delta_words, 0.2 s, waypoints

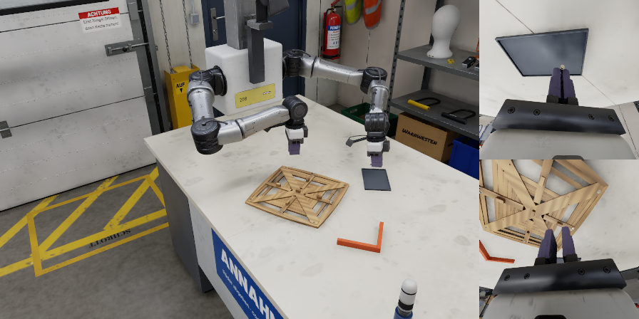R 160 741 1311, -1 100 0, -5 0 100, 13. L 491 838 1338, 11 99 -12, 46 6 89, 2. Base. Camera 896, -3 51 86, 100 6 0

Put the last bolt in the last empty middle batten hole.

R right 35 away 3 tipaway 0 L left 12 up 11 tipnear 2 ccw 6 tipleft 13 close 1 B500500500
